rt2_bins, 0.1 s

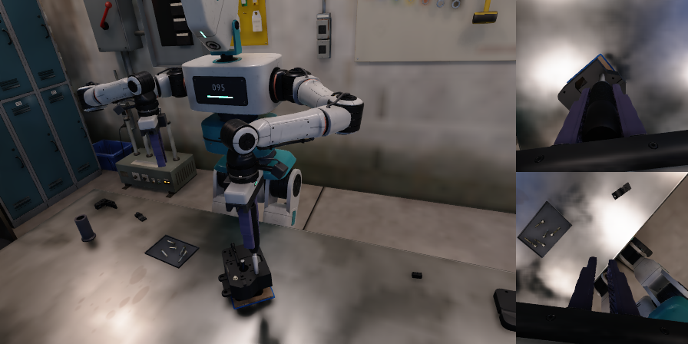R 341 -140 238, 0 0 -100, -86 -51 0, 18. L 544 287 193, 1 0 -100, 99 15 1, 32. Base. Camera 1065 596 703, -77 -41 -48, -42 90 -9

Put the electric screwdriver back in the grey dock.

0 128 128 128 128 128 128 220 128 128 136 128 128 128 255 128 128 128
